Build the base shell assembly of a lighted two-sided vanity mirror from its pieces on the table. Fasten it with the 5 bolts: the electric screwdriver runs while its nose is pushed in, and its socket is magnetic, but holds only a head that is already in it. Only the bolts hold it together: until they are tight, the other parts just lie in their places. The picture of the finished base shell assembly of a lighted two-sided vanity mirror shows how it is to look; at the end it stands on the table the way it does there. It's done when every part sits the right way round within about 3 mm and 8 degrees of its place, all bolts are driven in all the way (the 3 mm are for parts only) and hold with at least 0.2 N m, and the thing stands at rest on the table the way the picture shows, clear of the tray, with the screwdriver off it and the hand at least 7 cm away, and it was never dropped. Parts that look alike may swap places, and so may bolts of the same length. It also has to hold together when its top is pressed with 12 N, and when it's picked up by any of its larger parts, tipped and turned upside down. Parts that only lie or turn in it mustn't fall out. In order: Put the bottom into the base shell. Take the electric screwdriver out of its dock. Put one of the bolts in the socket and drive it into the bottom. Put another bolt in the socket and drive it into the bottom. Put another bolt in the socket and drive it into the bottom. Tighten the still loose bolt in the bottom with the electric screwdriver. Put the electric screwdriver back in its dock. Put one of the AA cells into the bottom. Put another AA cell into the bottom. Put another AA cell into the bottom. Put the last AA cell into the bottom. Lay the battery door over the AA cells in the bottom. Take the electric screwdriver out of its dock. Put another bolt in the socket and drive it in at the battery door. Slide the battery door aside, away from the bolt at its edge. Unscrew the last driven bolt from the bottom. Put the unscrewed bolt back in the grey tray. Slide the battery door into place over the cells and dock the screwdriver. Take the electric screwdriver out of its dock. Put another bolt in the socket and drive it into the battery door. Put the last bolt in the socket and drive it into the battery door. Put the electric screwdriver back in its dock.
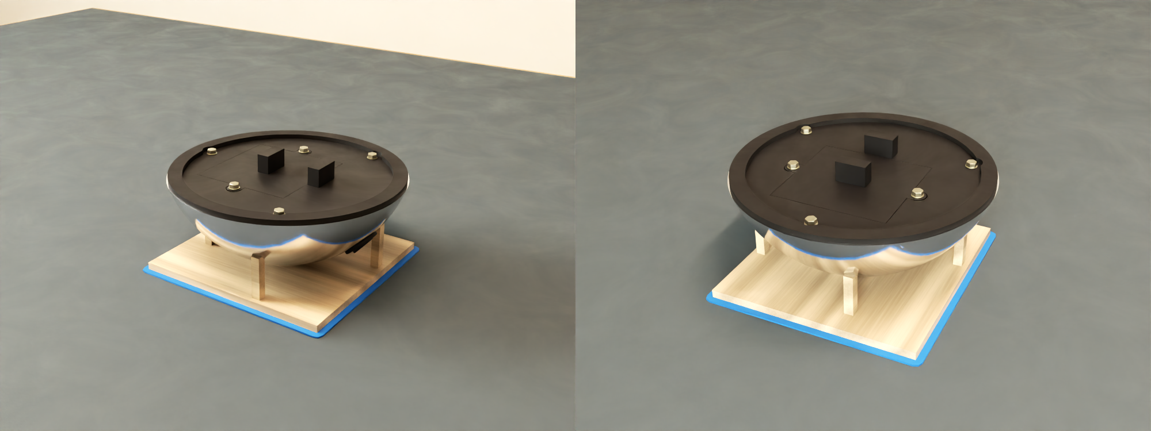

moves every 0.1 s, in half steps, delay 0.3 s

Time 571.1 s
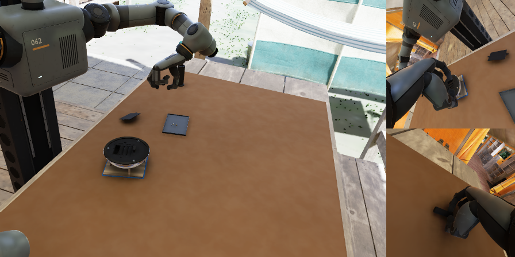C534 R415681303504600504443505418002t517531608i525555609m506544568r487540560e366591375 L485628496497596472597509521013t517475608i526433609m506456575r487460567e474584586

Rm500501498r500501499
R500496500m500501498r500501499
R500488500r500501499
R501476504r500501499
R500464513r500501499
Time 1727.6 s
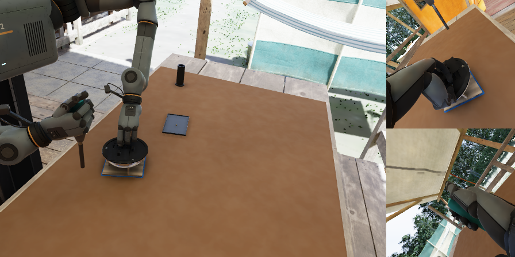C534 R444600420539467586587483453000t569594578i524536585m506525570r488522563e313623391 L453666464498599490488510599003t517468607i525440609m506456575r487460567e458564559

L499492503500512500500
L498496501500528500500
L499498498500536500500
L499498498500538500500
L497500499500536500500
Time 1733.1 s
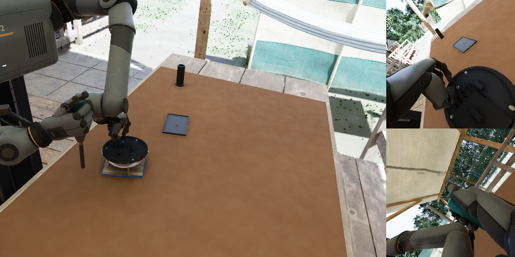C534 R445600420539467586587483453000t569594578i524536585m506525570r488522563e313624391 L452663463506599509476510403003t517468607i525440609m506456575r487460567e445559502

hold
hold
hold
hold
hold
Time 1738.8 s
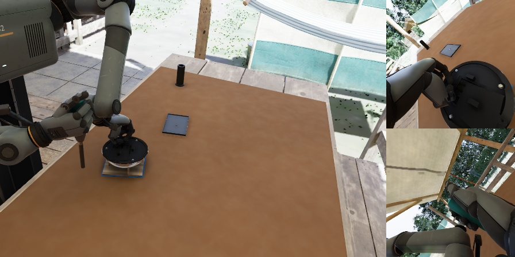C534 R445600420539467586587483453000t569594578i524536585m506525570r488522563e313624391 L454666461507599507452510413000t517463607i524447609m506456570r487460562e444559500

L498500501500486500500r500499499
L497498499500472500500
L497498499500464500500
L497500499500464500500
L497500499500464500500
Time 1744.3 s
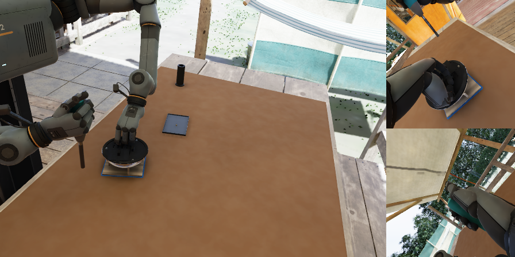C534 R445600420539467586587483453000t569594578i524536585m506525570r488522563e313623391 L453666464496599490506510599000t517463607i524447609m506456566r487458559e458566559

L499498503499490498500
R501498502
L500500500i500504497
hold
hold
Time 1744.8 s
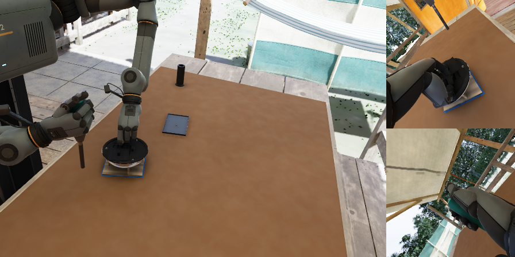C534 R445600420540467586587483453000t569594578i524536585m506525570r488522563e313623391 L452666464498599490488510599000t517462607i524447609m506456566r487458559e457564559

hold
hold
Lt501498499i500503498
Lt500499500i500501500
Lt500501500i500499500
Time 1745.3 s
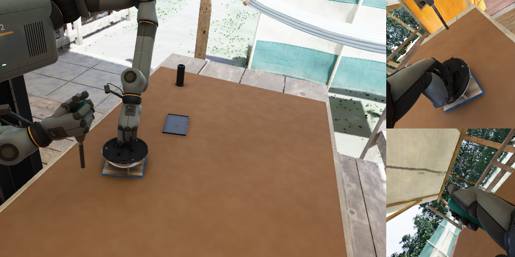C534 R445600420539467586587483453000t569594578i524536585m506525570r488522563e313623391 L452666464498599490488510599000t517462607i524447609m506456566r487458559e458564558

Lt500502500i500498500
Lt500503500i500498500
Lt500503500i500497500
Lt500504500i500494500m500500503r500501502
Lt500502500m500500505r500501505
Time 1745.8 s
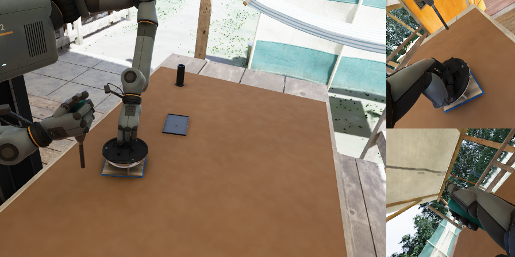C534 R445600420539467586587483453000t569594578i524536585m506525570r488522563e313623391 L452666464498599490488510599000t517464607i525445609m506456566r487458559e458564558

Lm500500506r500501505
Li500499500m500500505r500500505
Lm500500504r500500503
Lr500500502
hold
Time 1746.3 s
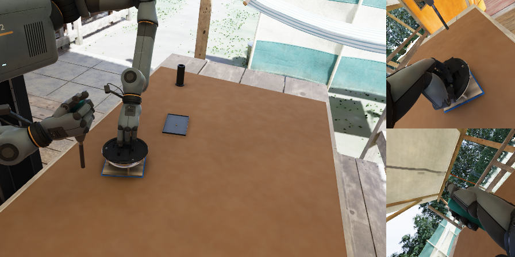C534 R445600420539467586587483453000t569594578i524536585m506525570r488522563e313623391 L453666464498599490488510599003t517467607i525440609m506456572r487460564e458564559

L500494500
L500490500
L498490501
L498490501500502500500
L500492500500516500500
L499496498500530500500
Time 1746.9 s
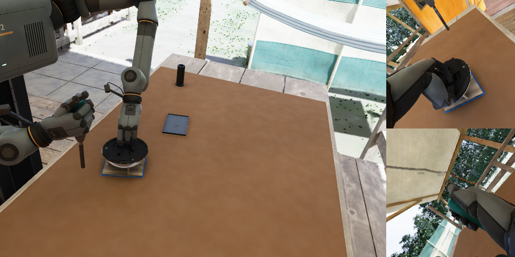C534 R445600420539467586587483453000t569594578i524536585m506525570r488522563e313623391 L453665464498599490488510599003t517467607i525440609m506456575r487460566e457563559

L500498500500536500500
L499498498500536500500
L499500498501536502500
L497500499501536502500
L498500501500538500500
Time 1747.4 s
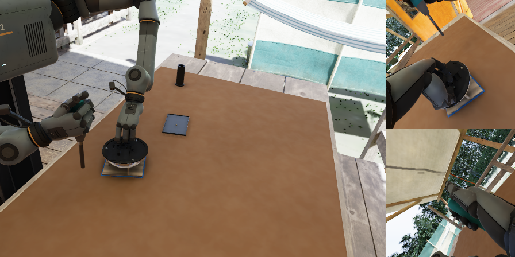C534 R445600420540467586587483453000t569594578i524536585m506525570r488522563e313623391 L453664464497600491507510599003t517467607i525440609m506456575r487460566e457564559

L499498498500536500500
L499500498500536500500
L497500499500536500500
L498500501500536500500
L497498499500536500500
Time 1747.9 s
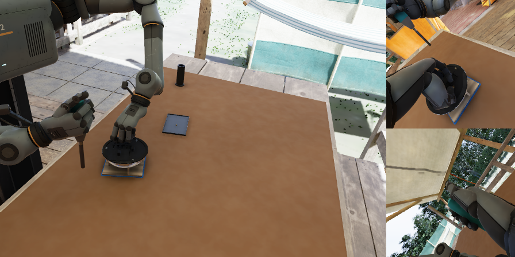C534 R445600420540467586587483453000t569594578i524536585m506525570r488522563e313623391 L453664465493600493540509591003t517467607i525440609m506456575r487460566e459567556

L499498498500536500500
L499500498500538500500
L498500501500538500500
L498500501502536499500
L498500501502536499500
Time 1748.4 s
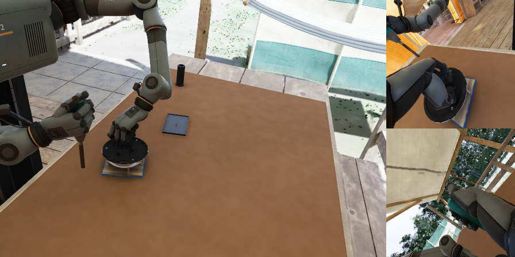C534 R445600420540467586587483453000t569594578i524536585m506525570r488522563e313623391 L454664465491599495568510572003t517467607i525440609m506456575r487460566e460570549

L497498499500536500500
L497498499500536500500
L498500501500536500500
L498500501500536500500
L498500501500536500500
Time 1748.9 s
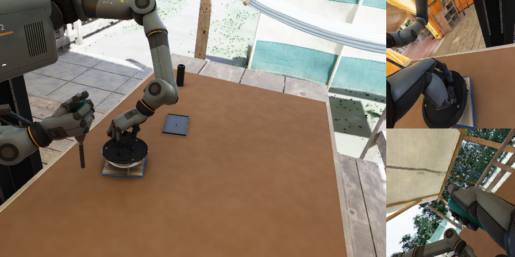C534 R445600420540467586587483453000t569594578i524536585m506525570r488522563e313623391 L455664465490599498589510544003t517467607i525440609m506456575r487460566e460572539

L498498501502536499500
L498498501502536499500
L498500501500536500500e490498461
L498500501500536500500
L498500501502536499500
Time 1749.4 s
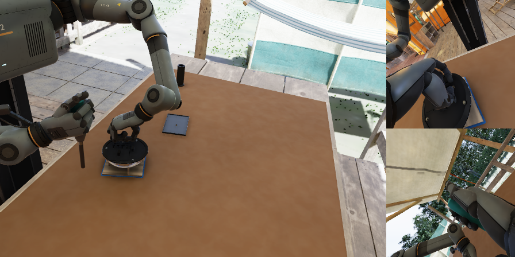C534 R445600420540467586587483453000t569594578i524536585m506525570r488522563e313623391 L455664464490599502599510512003t517467607i525440609m506456575r487460566e459574530

L496500501502536499500
L496500501500538500500
L498500501500538500500
L498500501500536500500
L498498501499536498500
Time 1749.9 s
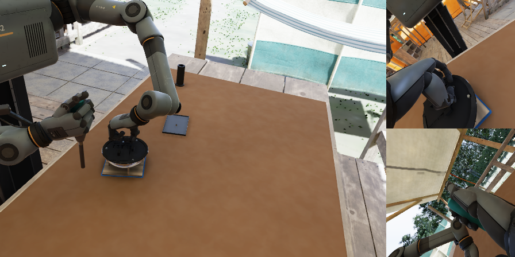C534 R445600420540467586587483453000t569594578i524536585m506525570r488522563e313624391 L455664464491599506596510474003t517467607i525440609m506456575r487460566e456575519

L499498503499536498500
L499500503502536499500
L496500501502536499500
L496498499500536500500
L496498501500536500500
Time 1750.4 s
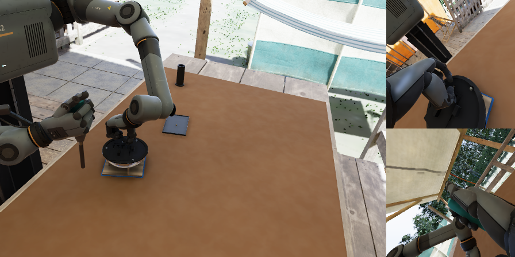C534 R445600420539467586587483453000t569594578i524536585m506525570r488522563e313624391 L456664463494600508583509445003t517467607i525440609m506456575r487460566e454574513

L497500503500536500500
L495500504500536500500
L494498502500538500500
L495498504500536500500
L495498504499536498500e488478485
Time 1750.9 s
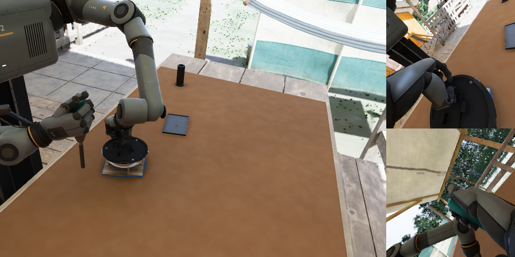C534 R445600420539467586587483453000t569594578i524536585m506525570r488522563e313624391 L455664463497599510557510419003t517467607i525440609m506456575r487460566e451572507

L495498504499536498500
L496498506500536500500
L496498506500536500500
L498498505500536500500
L498498507502536499500
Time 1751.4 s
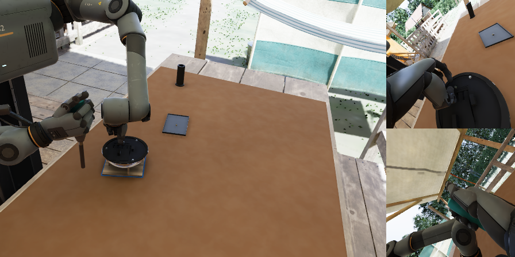C534 R445600420539467586587483453000t569594578i524536585m506525570r488522563e313624391 L454664462501600510529509405003t517467607i525440609m506456575r487460566e449568504

L498500507502536499500
L500498506500536500500
L500498506500536500500
L500498506500538500500
L500498506500536500500
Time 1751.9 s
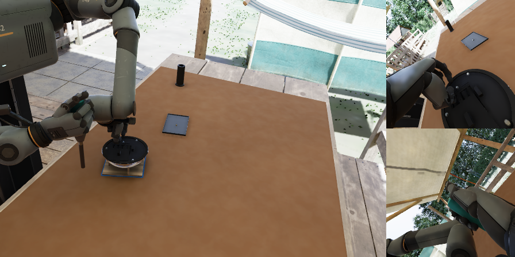C534 R445600420539467586587483453000t569594578i524536585m506525570r488522563e313624391 L453663463504599510495510401003t517467607i525440609m506456575r487460566e447563503

L502498506499536498500
L504498505500534500500e491476499
L501500502500520500500
L498500501500506500500
hold
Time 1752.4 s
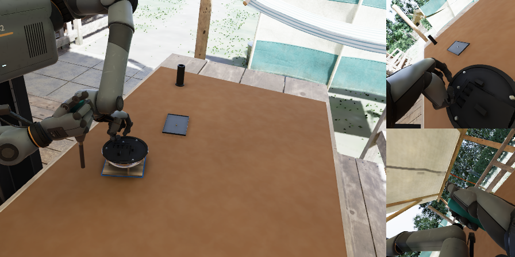C534 R445600420539467586587483453000t569594578i524536585m506525570r488522563e313624391 L452663464507599508458510410003t517467607i525440609m506456575r487460566e445556503

hold
hold
hold
hold
hold
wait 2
